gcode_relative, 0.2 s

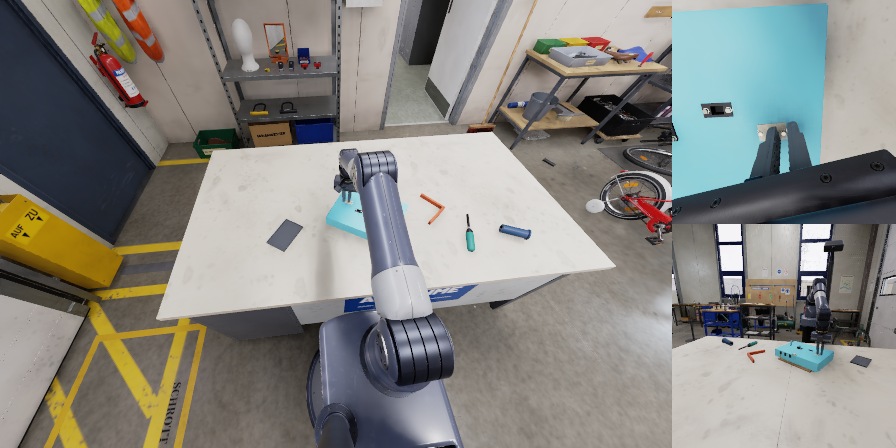R 698 27 83, -1 1 -100, 30 95 0, 12. Base. Head -6 54. Camera 15 146 842, 58 -6 -81, -10 -99 0

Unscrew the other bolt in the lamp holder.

G91 G1 X-0.3 Y-0.6 Z0.1 A-0.2 B0.1 C-21.8 S12.0
